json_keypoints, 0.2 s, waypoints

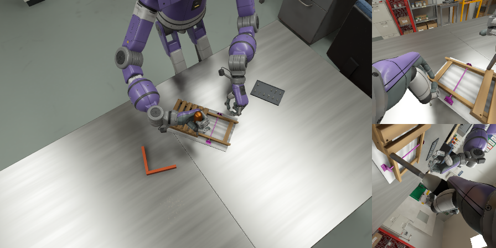R 564 -292 161, 96 26 -7, -26 96 -6, 0, tips 35 62 103, 20 36 70, 5 35 69, -9 32 64. L 501 -128 63, 0 -43 -90, -100 0 0, 3, tips 18 -34 107, 18 -60 108, 7 -43 74, -10 -40 66. Base. Camera 899 -590 1100, -39 22 -89, 55 84 -3
{"right": {"points": [448.3, -323.5, 169.3, 566.5, -301.9, 162.1, 561.2, -282.6, 160.8], "thumb": [35.0, 62.0, 103.5], "index": [19.7, 36.4, 69.8], "middle": [4.9, 35.4, 69.2], "ring": [-8.9, 31.9, 64.5]}, "left": {"points": [501.5, -77.1, 171.4, 489.4, -128.2, 62.9, 512.4, -128.2, 62.8], "thumb": [18.0, -33.7, 106.6], "index": [18.2, -60.1, 108.1], "middle": [6.5, -43.3, 73.9], "ring": [-9.8, -40.3, 65.6]}, "base": [0.0, 0.0, 0.000]}

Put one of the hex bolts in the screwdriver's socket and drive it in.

{"right": {"points": [447.5, -322.7, 164.9, 565.9, -301.6, 158.8, 560.7, -282.3, 157.5], "thumb": [34.3, 64.2, 102.2], "index": [21.0, 46.2, 57.6], "middle": [5.3, 45.2, 58.0], "ring": [-9.5, 42.8, 51.3]}, "left": {"points": [502.0, -77.2, 171.2, 489.8, -128.3, 62.7, 512.8, -128.4, 62.5], "index": [18.1, -60.1, 108.1], "middle": [6.5, -43.4, 74.1], "ring": [-9.8, -40.3, 65.7]}}
